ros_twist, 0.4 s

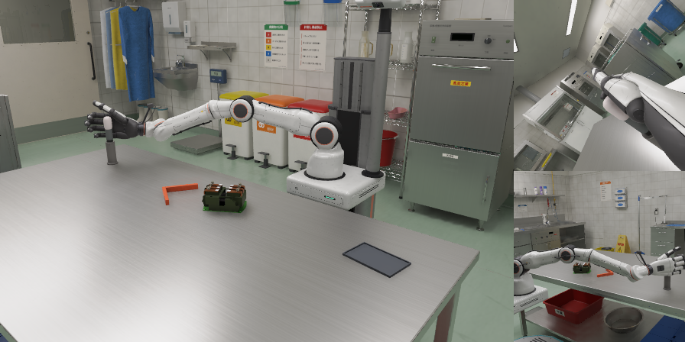R 626 -795 193, 99 5 9, 4 -99 9, 0, tips 92 136 114, 32 114 149, 7 119 158, -19 111 150, -45 97 129. Base. Camera 1530 902 598, -71 -62 -33, -65 76 -1

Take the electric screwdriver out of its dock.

twist: {linear: {x: 0.036, y: 0.023, z: 0.001}, angular: {x: 0.00, y: 0.00, z: 0.00}}
gripper: {position: 0.000}
thumb: {thumb_x: 0.000, thumb_y: 0.000, thumb_z: 0.000}
index: {index_x: 0.000, index_y: 0.000, index_z: 0.000}
middle: {middle_x: 0.000, middle_y: 0.000, middle_z: 0.000}
ring: {ring_x: 0.000, ring_y: 0.000, ring_z: 0.000}
little: {little_x: 0.000, little_y: 0.000, little_z: 0.000}
cmd_vel: {linear: {x: 0.000, y: 0.000}, angular: {z: 0.000}}
